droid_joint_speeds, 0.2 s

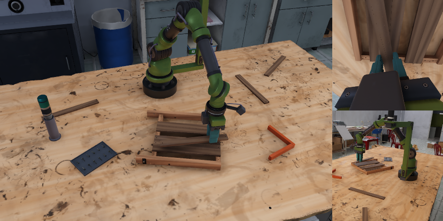R joints -18 35 -13 92 -8 64 84, 457 68 77, -1 0 -100, -99 16 1, 26. Camera 1163 -335 857, -74 23 -64, 30 95 0

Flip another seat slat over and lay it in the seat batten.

[0.24, 0.40, -0.18, -0.63, 0.09, 0.31, 0.23, 0.76]
